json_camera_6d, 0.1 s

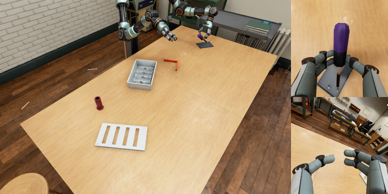R 184 -358 1052, 61 76 -23, -53 17 -83, 20, tips 0 -19 129, 12 18 131, -12 18 131. L 547 -578 1618, -34 88 35, -66 -48 57, 24, tips 0 22 145, 12 -20 146, -12 -20 146. Base. Camera 877, -1 -69 -72
{"right": {"position": [0.184, -0.358, 1.052], "rotation": [0.589, -0.631, -0.504, -0.529, 0.170, -0.831], "gripper": 0.020, "thumb": [0.000, -0.019, 0.129], "index": [0.012, 0.018, 0.131], "middle": [-0.012, 0.018, 0.131]}, "left": {"position": [0.547, -0.578, 1.618], "rotation": [-0.669, 0.040, -0.742, -0.664, -0.482, 0.572], "gripper": 0.024, "thumb": [0.000, 0.022, 0.145], "index": [0.012, -0.020, 0.146], "middle": [-0.012, -0.020, 0.146]}, "base": [0.000, 0.000, 0.000]}

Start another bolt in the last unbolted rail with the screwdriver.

{"right": {"position": [0.184, -0.358, 1.052], "rotation": [0.589, -0.631, -0.505, -0.530, 0.170, -0.831], "gripper": 0.019, "thumb": [0.000, -0.018, 0.129], "index": [0.012, 0.017, 0.131], "middle": [-0.012, 0.017, 0.131]}, "left": {"position": [0.554, -0.579, 1.625], "rotation": [-0.669, 0.040, -0.742, -0.664, -0.482, 0.572], "gripper": 0.010, "thumb": [0.000, -0.001, 0.136], "index": [0.012, 0.000, 0.139], "middle": [-0.012, -0.002, 0.139]}, "base": [0.000, 0.000, 0.000]}
